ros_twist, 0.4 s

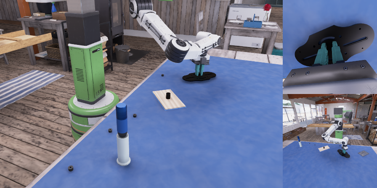R 675 143 29, 0 0 -100, 80 60 0, 17. Base. Camera 899 -1212 557, -37 81 -46, 91 42 0

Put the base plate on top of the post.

twist: {linear: {x: -0.012, y: -0.070, z: 0.081}, angular: {x: 0.00, y: 0.00, z: -0.42}}
gripper: {position: 0.000}
cmd_vel: {linear: {x: 0.000, y: 0.000}, angular: {z: 0.000}}
